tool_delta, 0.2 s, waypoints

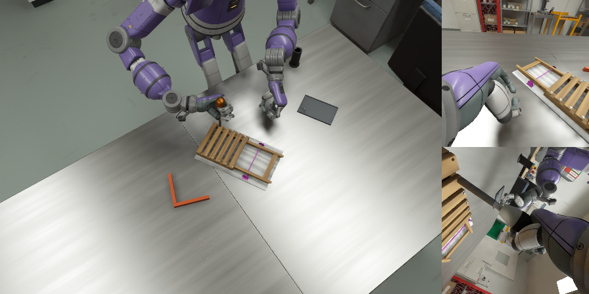R 14 934 585, 73 10 -67, 67 2 74, 0, tips 36 65 102, 20 37 70, 5 35 69, -9 32 63. L 144 1037 665, -48 80 -37, -64 -3 77, 3, tips 17 -33 106, 18 -61 108, 6 -43 74, -10 -40 66. Base. Camera 1100, -3 89 45, 100 3 0

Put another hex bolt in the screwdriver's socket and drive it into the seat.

R506494513499510506500t498506496i501509485m500510487r499512490 L464482464510480483501t500500500i500500500m500500500r500500500 B500500500
